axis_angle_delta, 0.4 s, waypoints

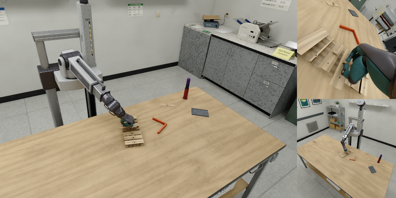R 587 220 817, -1 -6 -100, 31 95 -7, 0, tips 18 38 104, 19 56 104, 7 33 76, -8 29 68, -17 31 61. Base. Camera 1597 -306 1815, -69 47 -55, 53 85 6

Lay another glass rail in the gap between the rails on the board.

position: 1.1 2.4 -2.3; rotation: 0.57 -0.08 -0.82 3.3; thumb: 0.0 0.3 -0.1; index: 0.1 -0.2 -0.1; middle: -0.1 0.0 0.0; ring: 0.0 0.0 -0.1; little: 0.1 0.0 0.1
